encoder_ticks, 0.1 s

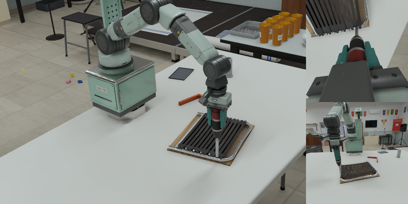R joints 7 53 2 73 -1 55 -108, 594 -87 184, -1 1 -100, 97 22 -1, 37. Camera 1361 -1194 1006, -62 63 -47, 74 67 -8
2124,2656,2069,2874,2037,2671,821,37

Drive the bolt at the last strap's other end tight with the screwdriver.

2119,2647,2065,2891,2033,2657,827,0
